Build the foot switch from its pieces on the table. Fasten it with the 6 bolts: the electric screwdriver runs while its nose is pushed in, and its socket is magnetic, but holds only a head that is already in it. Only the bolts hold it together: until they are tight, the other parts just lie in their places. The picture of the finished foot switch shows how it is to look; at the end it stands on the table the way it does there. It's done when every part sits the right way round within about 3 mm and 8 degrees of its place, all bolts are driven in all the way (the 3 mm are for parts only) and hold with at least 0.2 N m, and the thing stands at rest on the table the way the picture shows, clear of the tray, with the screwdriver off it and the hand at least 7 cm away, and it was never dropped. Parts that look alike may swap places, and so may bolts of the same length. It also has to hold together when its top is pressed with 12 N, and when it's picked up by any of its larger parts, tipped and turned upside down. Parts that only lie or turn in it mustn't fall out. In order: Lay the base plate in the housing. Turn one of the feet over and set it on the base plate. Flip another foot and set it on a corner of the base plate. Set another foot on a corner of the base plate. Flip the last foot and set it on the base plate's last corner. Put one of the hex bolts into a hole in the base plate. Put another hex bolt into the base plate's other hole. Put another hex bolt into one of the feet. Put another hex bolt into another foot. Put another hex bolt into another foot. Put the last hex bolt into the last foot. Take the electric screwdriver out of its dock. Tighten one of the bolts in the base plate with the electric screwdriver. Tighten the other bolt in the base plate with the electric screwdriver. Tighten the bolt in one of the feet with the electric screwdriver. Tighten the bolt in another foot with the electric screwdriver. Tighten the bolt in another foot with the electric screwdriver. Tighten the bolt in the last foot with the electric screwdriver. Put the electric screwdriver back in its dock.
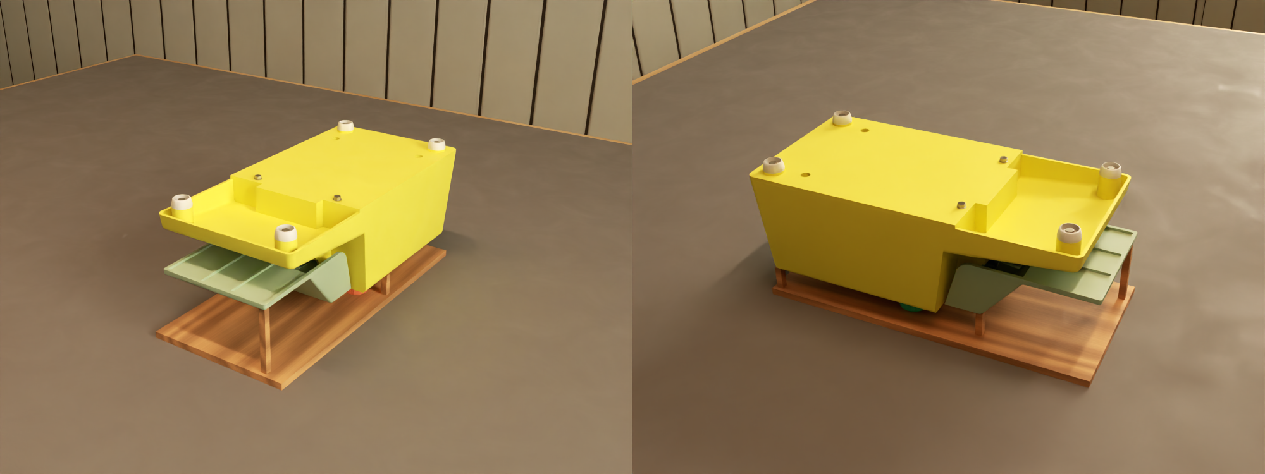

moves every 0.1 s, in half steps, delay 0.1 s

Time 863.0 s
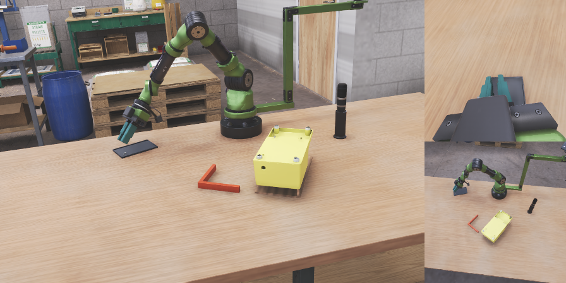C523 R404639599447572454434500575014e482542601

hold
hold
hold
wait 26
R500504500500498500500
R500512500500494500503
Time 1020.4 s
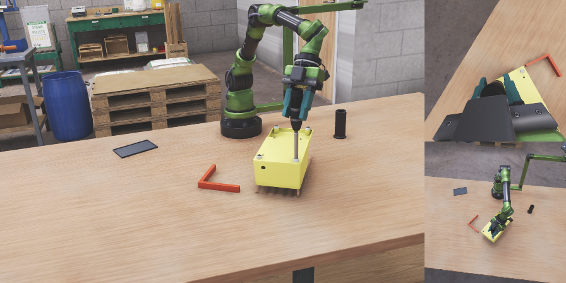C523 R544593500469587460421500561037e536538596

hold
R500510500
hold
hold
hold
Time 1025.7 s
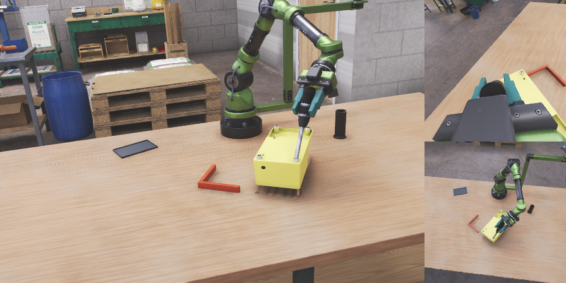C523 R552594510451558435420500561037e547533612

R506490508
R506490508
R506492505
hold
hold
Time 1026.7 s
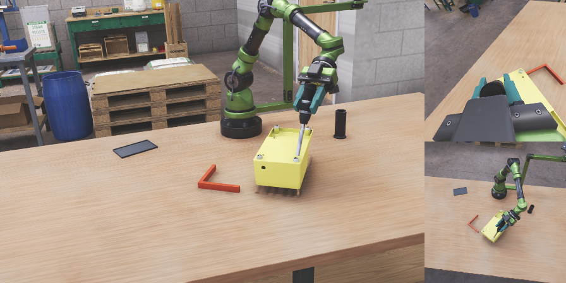C523 R553592512451559436420500561037e546532613

hold
hold
hold
hold
hold
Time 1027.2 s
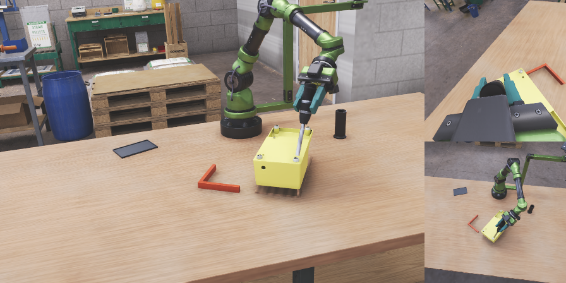C523 R553592512451559436420500561037e546532613

hold
hold
hold
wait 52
R498498501
R496494501
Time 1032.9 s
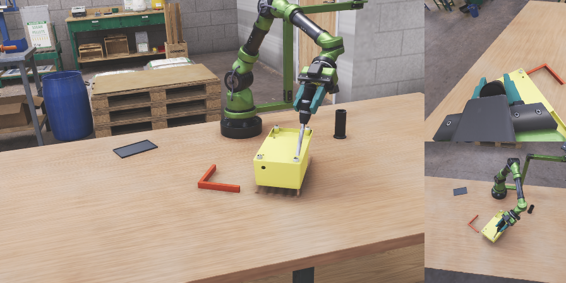C523 R553592512451559436420500561037e546532613

R489488498504498499500
R472482496509494496500
R456480495514490492500
R439480495522486489500
R428482494525482487500
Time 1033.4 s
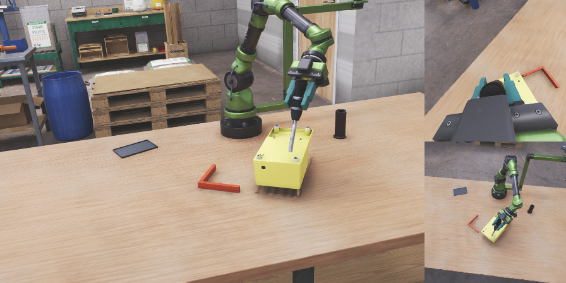C523 R546588511457567439417498556037e541530614

R417484492525480484500
R420488492524480485500
R431494494520482487500
R446500495516486491500
R465502496510490493500
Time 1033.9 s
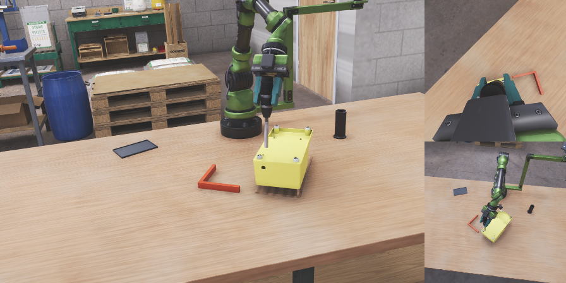C523 R525586509477583450409499541037e527527614

R482502499505494496500
hold
hold
hold
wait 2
R500498500502500499500
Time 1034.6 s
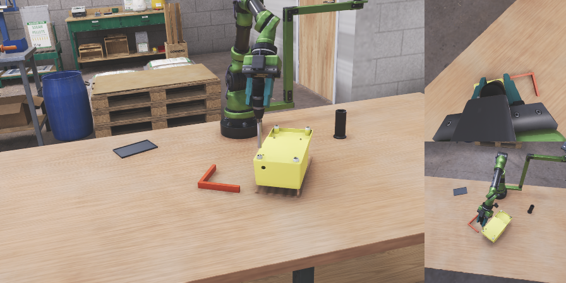C523 R522586509480585452407500538037e525527613

hold
hold
hold
R498500501
hold
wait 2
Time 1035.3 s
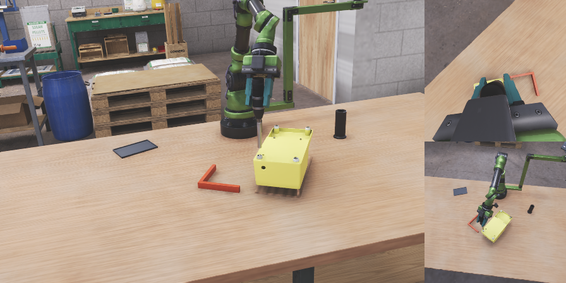C523 R521586509481586453407500538037e525527613

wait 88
R504500499500500503500
R509504498500500507500
R514510499500500513500
R518514501499500516500
R518516501499500516500
R516514501500500513500
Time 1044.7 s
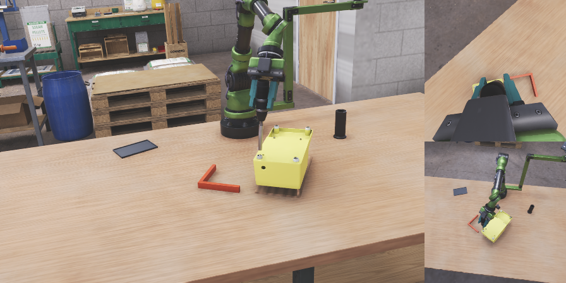C523 R524588508474584452408493538037e528528612

R510512500500500510500
hold
R501502502
hold
hold
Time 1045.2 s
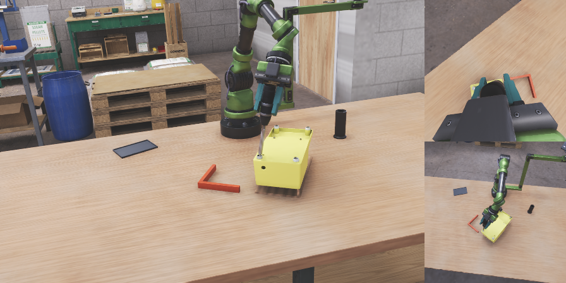C523 R526591509468582452408486538037e530528611

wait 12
R500500500
R500502500
hold
R500502500
R500502500
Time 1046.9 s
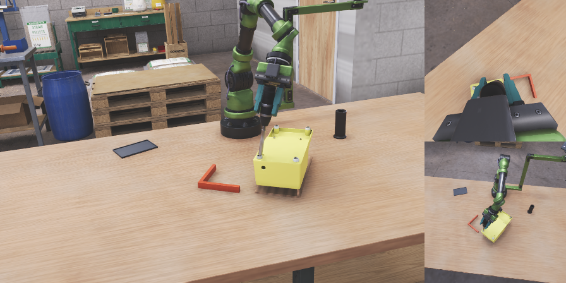C523 R526592509468582452408486538037e530528611

R500502500
hold
hold
hold
hold
hold
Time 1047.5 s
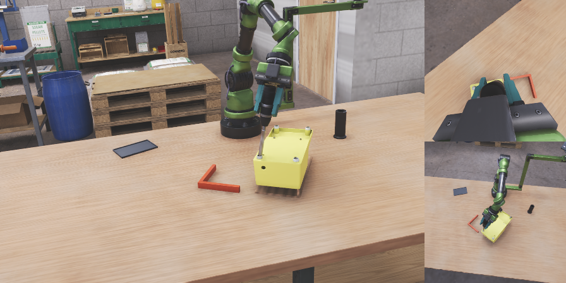C523 R526592509468581452408486538037e530528611

hold
hold
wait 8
R500504500
R500510500
R498512501
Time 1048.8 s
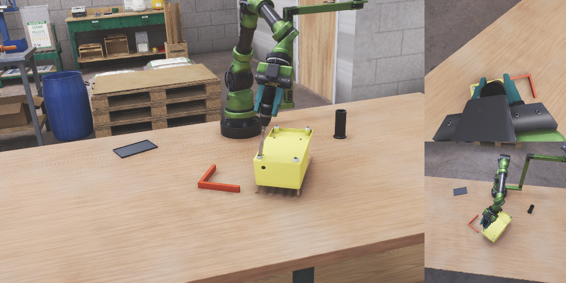C523 R526592509468581452408486538037e530528611

R498510501
R500508500
R502502499
R502498499
hold
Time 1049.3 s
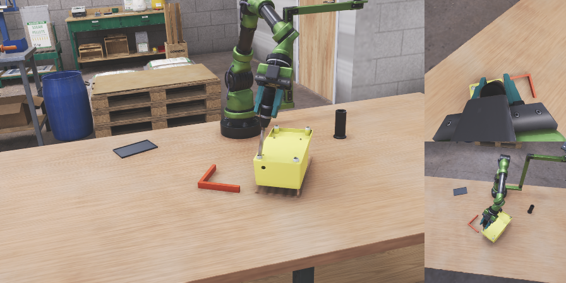C523 R526592509467582452409485538037e530529611

hold
hold
hold
hold
hold
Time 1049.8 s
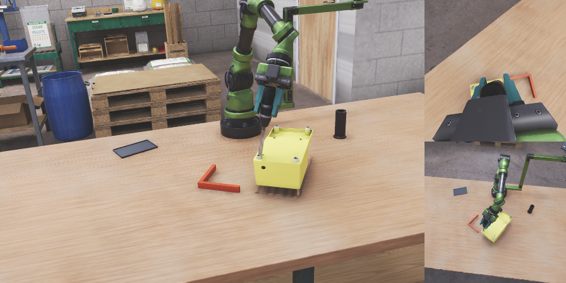C523 R526592509467581452409486538037e530528611

hold
hold
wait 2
R499502498500500497500
R492502499500500493500
R486502498500500487500
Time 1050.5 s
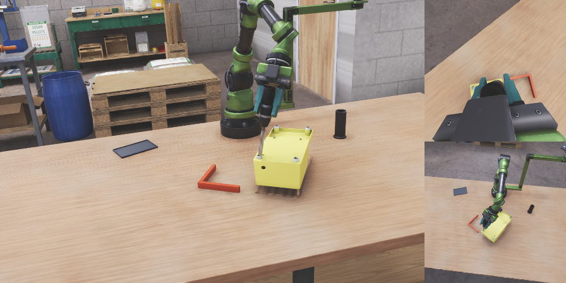C523 R526592509468582452408486538037e530528611

R484502499499500486500
R484502499499500486500
R483502498498500484500
R484502499499500486500
R493502500
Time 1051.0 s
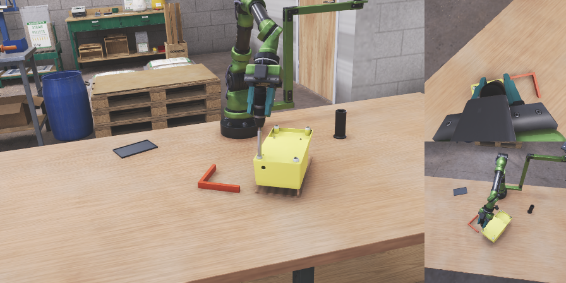C523 R522592508479585452407499538037e526527612

R498502501
hold
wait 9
R500504500
R500508500
R500510500
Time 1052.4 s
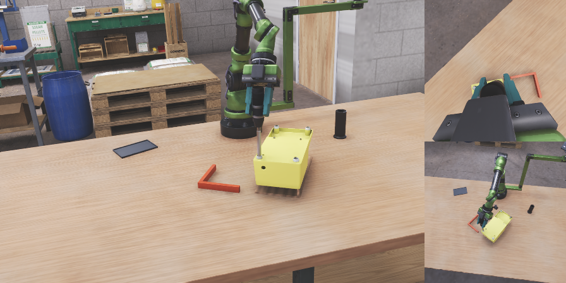C523 R521592509481586452407500538037e525527612

hold
R500508500
hold
R500510500
hold
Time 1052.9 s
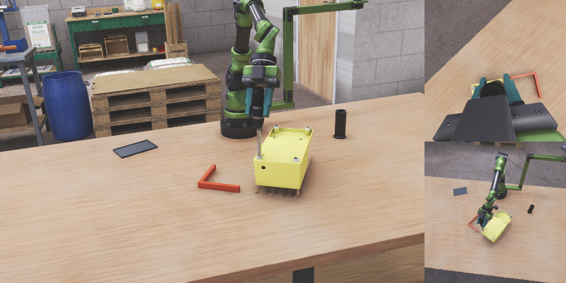C523 R521593509481585452407500538037e525527612

hold
R500508500
R500510500
hold
hold
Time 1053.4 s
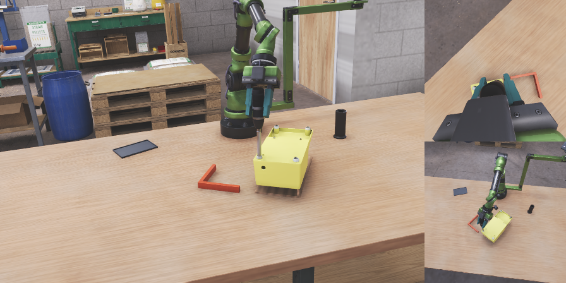C523 R521593509481585452407500538037e525527612

R500510500
hold
R500510500
R500510500
hold
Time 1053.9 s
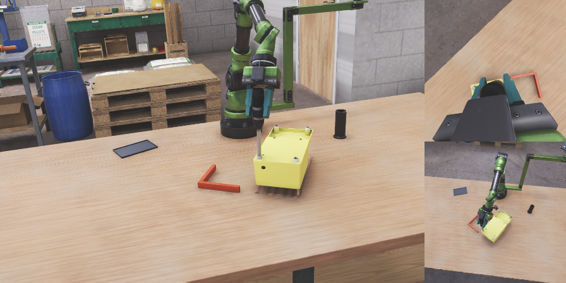C523 R521594509481585452407500538037e525527612

hold
hold
hold
hold
hold
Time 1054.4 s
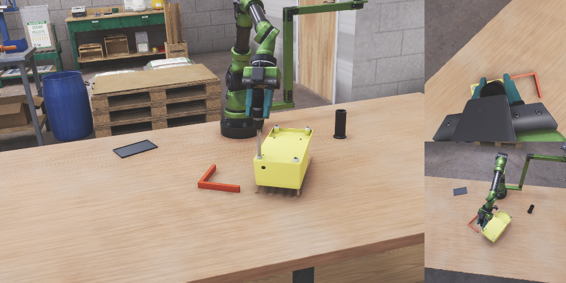C523 R521594509481585452407500538037e525527612

hold
hold
hold
hold
hold
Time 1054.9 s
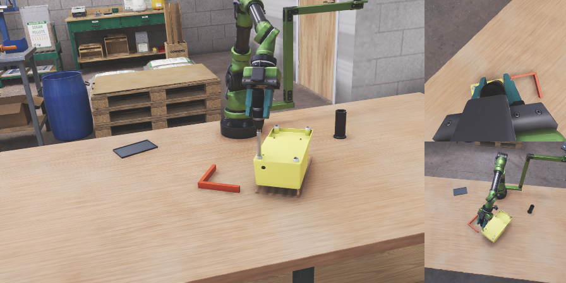C523 R521594509481585452407500538037e525527612

R500510500
hold
R500510500
hold
R500510500
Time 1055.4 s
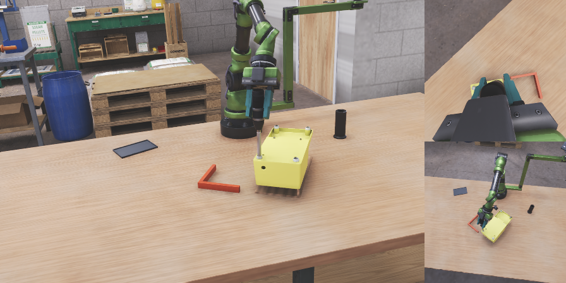C523 R521594509481585452407500537037e525527612

hold
R500510500
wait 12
R500508500
R500506500
R500502500
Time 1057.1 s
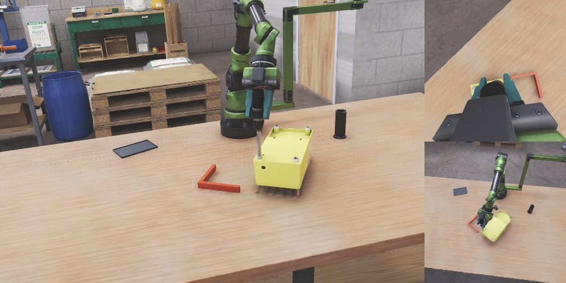C523 R521594509481585452407500538037e525527612

R500500500
R502500506496500501500
R506500515485500506500
R511502524477502509500
R510502527476500511500
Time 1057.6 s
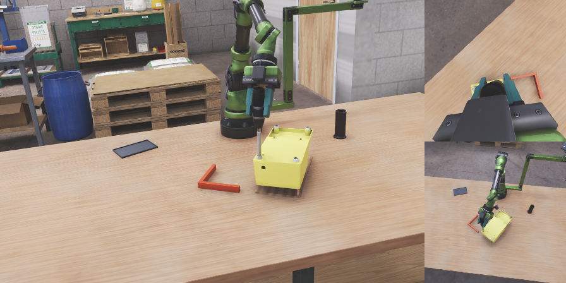C523 R522593510479582447407500537037e525526615

R510504530477500509500
R510506530477500509500
R511510529477500509500
R513512530479500508500
R512512526484500505500
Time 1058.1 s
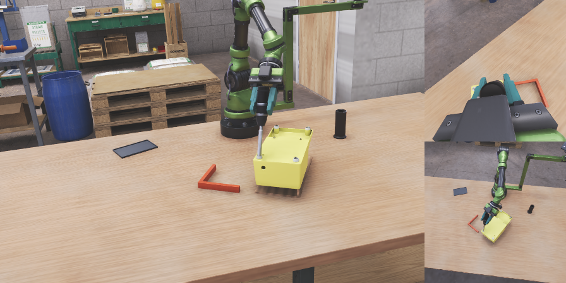C523 R525593517471564429407500537037e524523626

R509506516
R506502508502498499500
R505500506
R505496506
R504490509
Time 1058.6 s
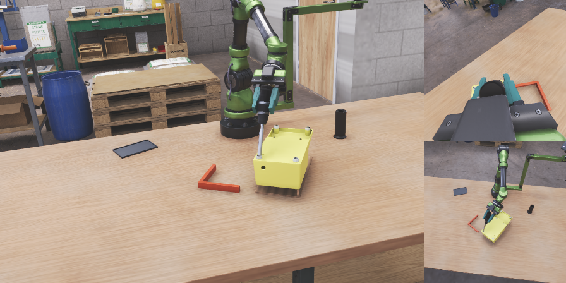C523 R526593521469556423407500537037e523523629

R505490506
R501492502
hold
hold
hold
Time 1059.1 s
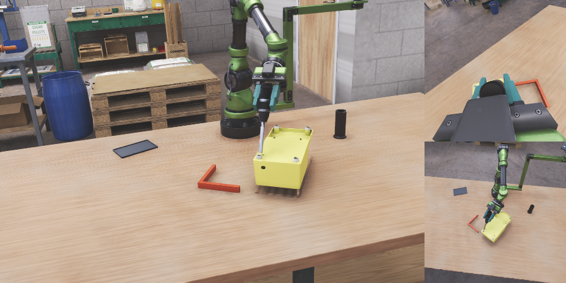C523 R527592522470558424407501537037e521522631

hold
hold
hold
hold
hold
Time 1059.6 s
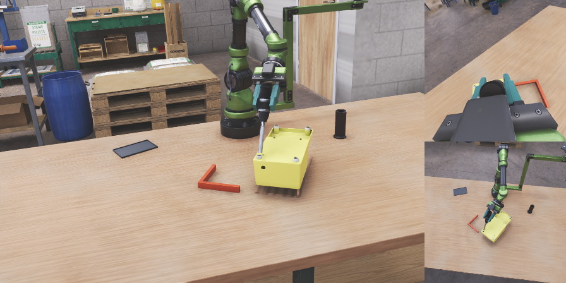C523 R527592522470558424407501537037e521522631

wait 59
R501496504500502500500
R502492509502504499500
R508486521505510494500
R513484538510516487500
R519482558514526482500
R523480578516536478500
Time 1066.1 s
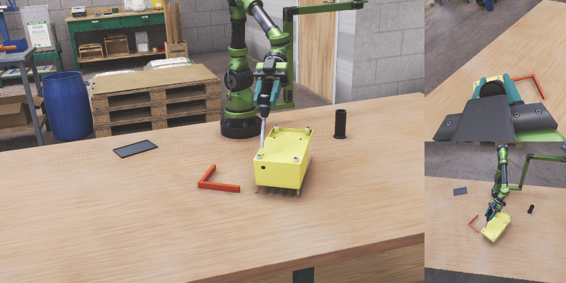C523 R528590527468562429410503544037e520522633

R527482590521544477500
R528486594522548479500
R529490596520550483500
R528494594518550487500
R525498584516546491500
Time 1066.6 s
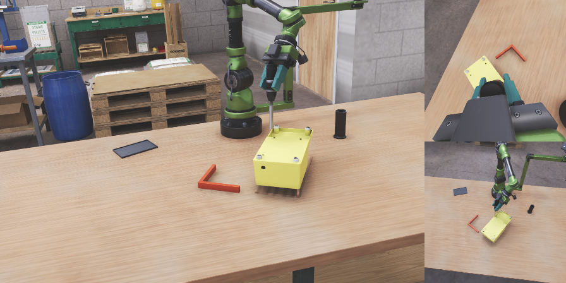C523 R535585550458579456436508576037e516522638

R522500571512540496500
R515500551509530498500
R508502531506518498500
R504502515502510499500
hold
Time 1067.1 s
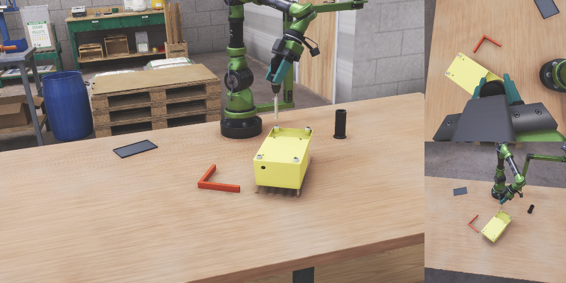C523 R540585567452585479463502593037e518522637

R500500500
hold
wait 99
R501500502
R501504502
R500510503
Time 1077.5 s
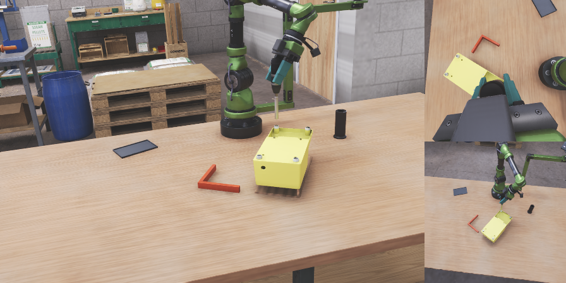C523 R540586567451585480465502594037e518522637

R500514503
R500514503
R500514500
R500514500
R500508500
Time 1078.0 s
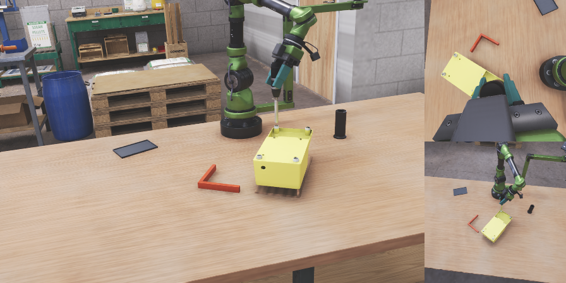C523 R540589568451585479465502593037e518522637

R501504502
hold
hold
R500498500
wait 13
R500500500
R500502500
R500502500
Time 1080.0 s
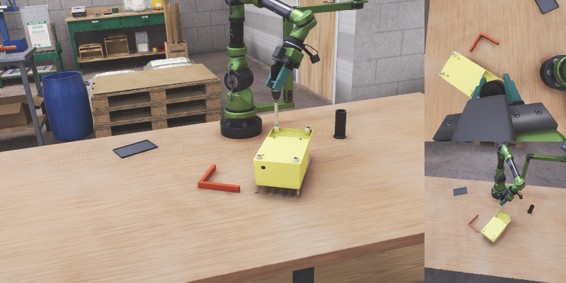C523 R540591568451585479465502594037e519522637

R500502500
R500502500
R500502500
R500502500
hold
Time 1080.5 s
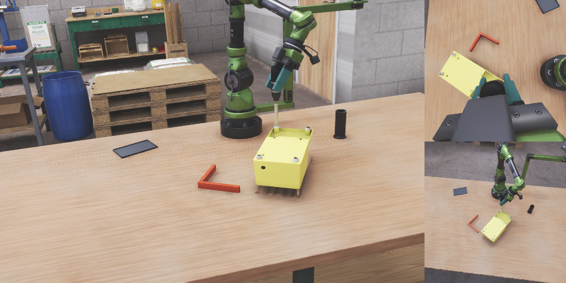C523 R540592568451585479465502594037e519522637

R501502502
hold
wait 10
R500504500
R500506500
R500508500502500499500
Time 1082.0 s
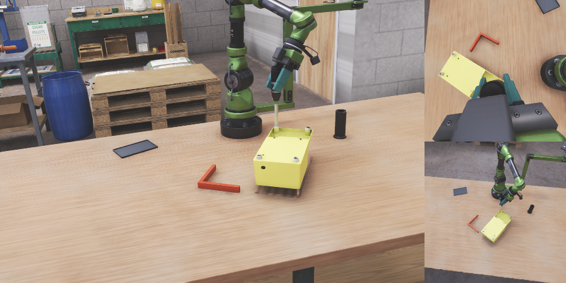C523 R540592568451585479465502593037e519522636

hold
hold
R501506502
hold
R500508500
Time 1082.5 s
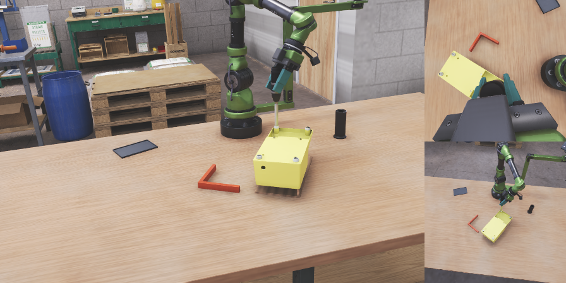C523 R540593568451585479465502594037e519522636

hold
hold
hold
R500506503
hold
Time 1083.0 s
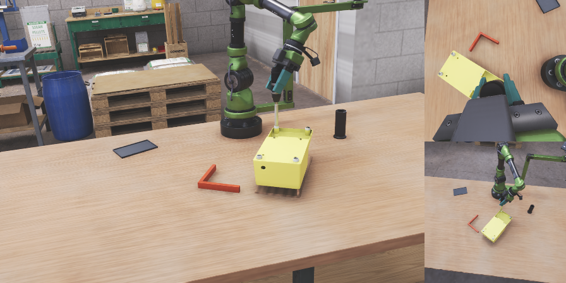C523 R540593568451585480465502593037e519522636

hold
R500508500
hold
hold
hold
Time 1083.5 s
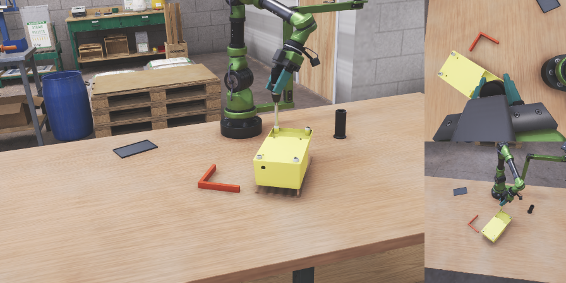C523 R540593568451585479465502593037e519522636

hold
hold
hold
hold
hold
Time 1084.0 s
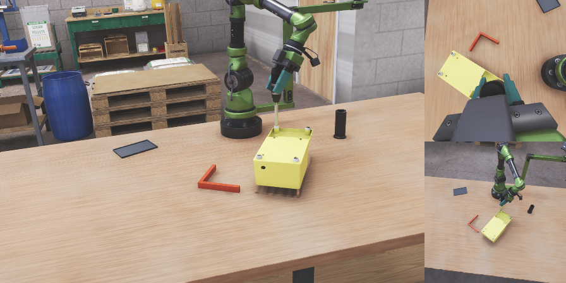C523 R540593568451585479465502593037e519522636

hold
hold
hold
hold
hold
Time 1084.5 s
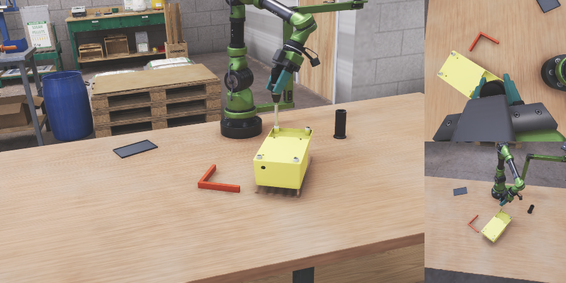C523 R540593568451585479465502593037e519522636

R501506502
R501508502
hold
hold
hold
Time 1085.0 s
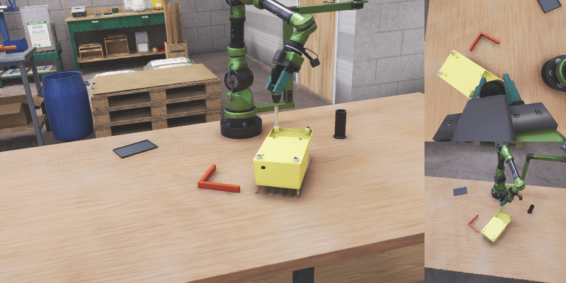C523 R540594568451585479464502593037e519522636

hold
R498508501
hold
hold
R501506502
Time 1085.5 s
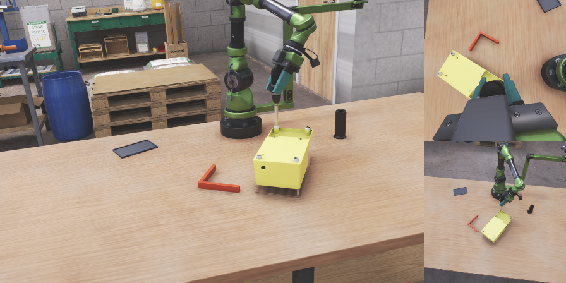C523 R540594568451585479464502593037e519522636

hold
hold
hold
hold
hold
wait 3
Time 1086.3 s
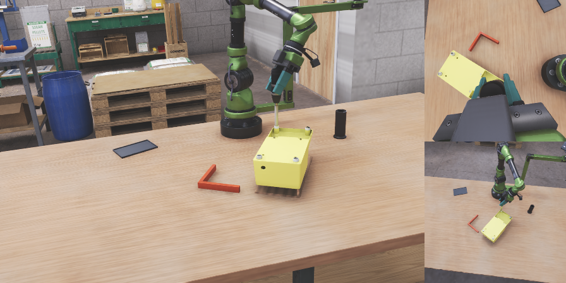C523 R540594568451585479465502593037e520522636

hold
R498504501
R498500501
R500498500
R501498502501500502500
R512500506497500510500
R523500511493500520500
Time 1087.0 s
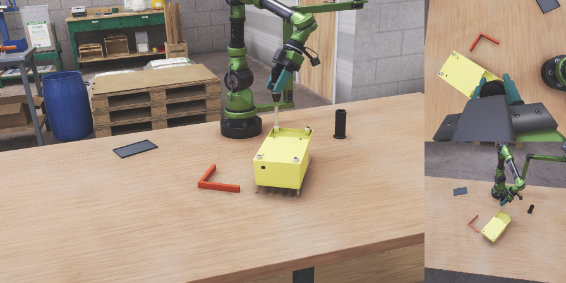C523 R540593568450584479465502593037e519522636

R528502511492500526500
R527504510493502525500
R527506510493502525500
R528506511492500526500
R528508511492500526500
